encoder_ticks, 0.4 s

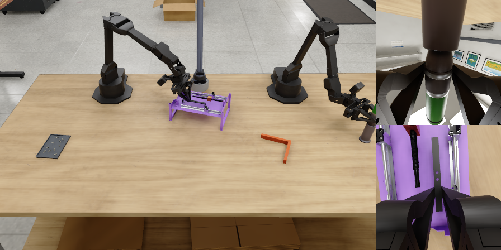R joints 61 11 102 6 47 166, 267 -59 101, 10 33 -94, 95 -31 -1, 9. L joints -34 17 140 0 -68 0, 446 733 125, 83 56 2, -56 83 -1, 36. Camera 1519 -42 956, -78 -1 -63, -1 100 -1
2747,2175,3208,2112,2588,3940,9,1657,2241,3637,2045,1280,2052,36

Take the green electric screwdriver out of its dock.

2747,2175,3208,2112,2589,3940,25,1657,2241,3637,2045,1279,2053,26
